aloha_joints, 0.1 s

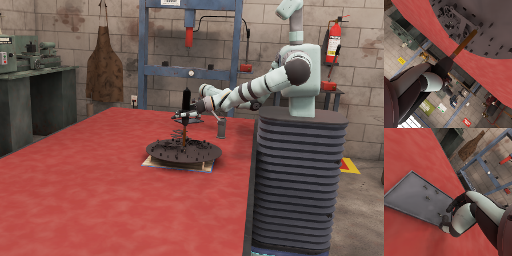R joints 32 8 -13 87 22 -126 119, 528 -232 20, -1 0 -100, 47 -88 0, 3, tips 15 28 90, 15 51 92, 5 36 62. L joints 2 92 -23 116 -6 -46 29, 494 518 196, 63 76 -16, -72 65 24, 0, tips 15 -58 96, 17 -62 106, 4 -31 101. Torso joints 242. Base. Camera 215 1853 501, 16 -96 -25, -98 -17 5
[0.030, 1.611, -0.398, 2.016, -0.107, -0.806, 0.510, 0.00, 0.015, -0.058, 0.096, 0.017, -0.062, 0.106, 0.004, -0.031, 0.101, 0.562, 0.139, -0.229, 1.521, 0.377, -2.207, 2.085, 0.03, 0.015, 0.028, 0.090, 0.015, 0.051, 0.092, 0.005, 0.036, 0.062, 0.242, 0.000, 0.000, 0.000]

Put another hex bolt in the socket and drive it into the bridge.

[0.051, 1.597, -0.410, 2.004, -0.100, -0.799, 0.491, 0.00, 0.019, -0.080, 0.078, 0.017, -0.054, 0.104, 0.005, -0.026, 0.098, 0.561, 0.139, -0.229, 1.522, 0.377, -2.206, 2.085, 0.03, 0.014, 0.028, 0.091, 0.015, 0.050, 0.092, 0.005, 0.037, 0.062, 0.242, 0.000, 0.000, 0.000]
